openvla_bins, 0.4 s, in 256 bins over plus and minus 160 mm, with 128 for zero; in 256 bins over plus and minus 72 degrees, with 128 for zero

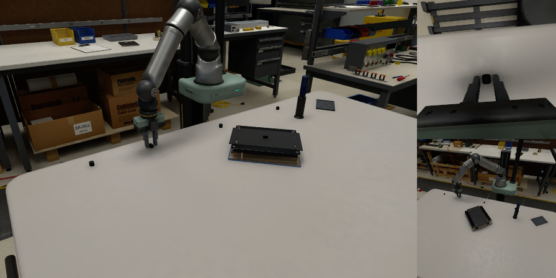R -229 17 1177, -3 87 50, 81 -27 52, 25. Base. Camera 576, 1 -89 -46

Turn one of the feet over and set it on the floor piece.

126 127 133 85 142 100 58 128 128 128
